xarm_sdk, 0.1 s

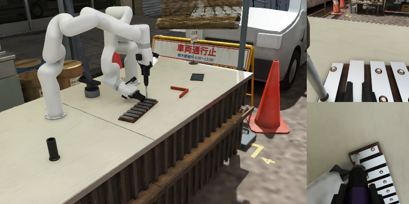R 366 141 200, 1 1 -100, 99 -17 1, 28. L 359 91 41, 90 24 -37, 26 -97 0, 13. Camera 1492 -1143 757, -58 70 -41, 78 63 -3
right.set_servo_cartesian([365.7, 141.1, 199.6, 179.3, -0.5, 80.1])
right.set_gripper_position(270)
left.set_servo_cartesian([359.3, 91.2, 41.3, 179.5, -68.1, 15.7])
left.set_gripper_position(123)

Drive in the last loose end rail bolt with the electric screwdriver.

right.set_servo_cartesian([365.7, 141.0, 194.7, 179.4, -0.6, 80.1])
right.set_gripper_position(0)
left.set_servo_cartesian([358.4, 92.5, 33.6, 179.8, -67.0, 15.1])
left.set_gripper_position(124)
